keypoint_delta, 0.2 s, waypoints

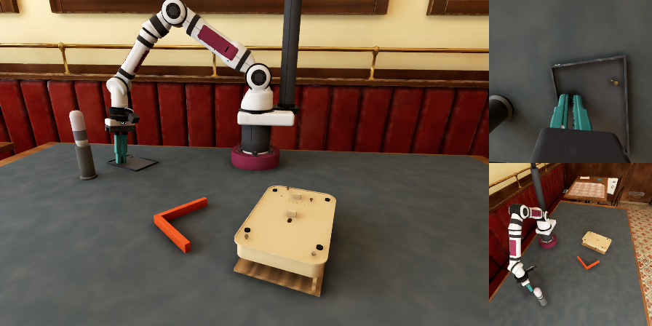R -415 316 854, -8 99 -10, 67 13 73, 6. Camera 334, 0 35 94, 100 -1 0

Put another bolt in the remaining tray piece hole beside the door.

R502485495506501505498499496
